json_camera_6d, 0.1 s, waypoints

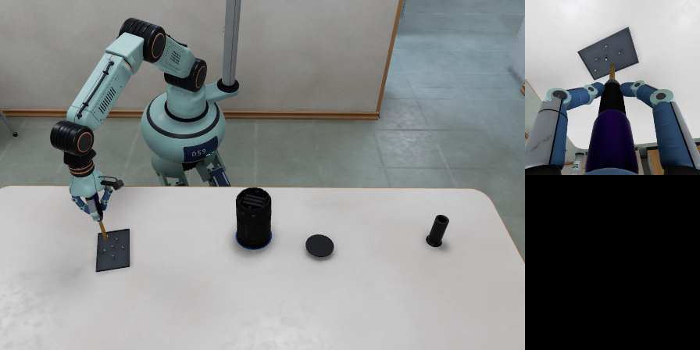R -460 99 1277, -2 74 67, -65 50 -57, 22, tips 0 -20 145, 16 10 146, -15 9 145. Base. Camera 1109, 1 -75 -66
{"arm": {"position": [-0.460, 0.099, 1.277], "rotation": [0.757, 0.446, -0.478, -0.654, 0.498, -0.570], "gripper": 0.022, "thumb": [0.000, -0.020, 0.145], "index": [0.016, 0.010, 0.146], "middle": [-0.015, 0.009, 0.145]}, "base": [0.000, 0.000, 0.000]}

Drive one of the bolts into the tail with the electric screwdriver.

{"arm": {"position": [-0.456, 0.113, 1.285], "rotation": [0.439, 0.606, -0.663, -0.898, 0.285, -0.334], "gripper": 0.024, "thumb": [0.001, 0.010, 0.127], "index": [-0.022, -0.012, 0.112], "middle": [0.022, -0.011, 0.113]}, "base": [0.000, 0.000, 0.000]}
